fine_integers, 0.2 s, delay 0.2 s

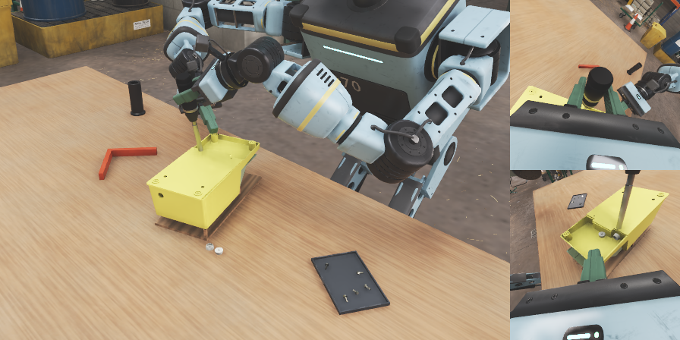R 455 -191 127, 29 83 -48, 95 -32 2, 0. L 570 -139 264, 25 -84 -48, -88 -40 24, 33. Base. Camera 1160 668 656, -61 -61 -51, -71 70 0
45497,-19134,12735,-18553,-13443,-11253,0,57042,-13936,26385,19504,-10644,9304,3263,0,0,0

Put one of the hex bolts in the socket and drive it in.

45502,-19103,10781,-18845,-13555,-10724,0,57645,-13745,25943,19574,-10460,9205,2258,1,7,1
